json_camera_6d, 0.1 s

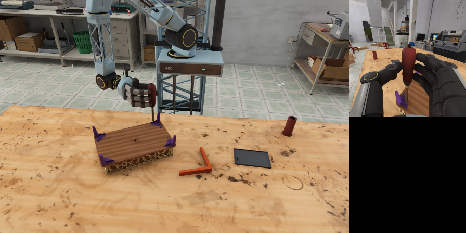R -105 -93 1015, 82 32 -47, -57 45 -69, 29, tips 0 -26 175, 30 26 177, 0 26 178, -30 24 177. Camera 702, 2 -83 -56
{"arm": {"position": [-0.105, -0.093, 1.015], "rotation": [0.002, -0.833, -0.554, -0.568, 0.455, -0.686], "gripper": 0.029, "thumb": [0.000, -0.026, 0.175], "index": [0.030, 0.026, 0.177], "middle": [0.000, 0.026, 0.178], "ring": [-0.030, 0.024, 0.177]}}

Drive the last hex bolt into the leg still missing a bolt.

{"arm": {"position": [-0.105, -0.089, 1.018], "rotation": [0.002, -0.832, -0.554, -0.568, 0.455, -0.685], "gripper": 0.015, "thumb": [0.000, -0.009, 0.169], "index": [0.030, 0.013, 0.173], "middle": [0.000, 0.015, 0.175], "ring": [-0.030, 0.016, 0.174]}}
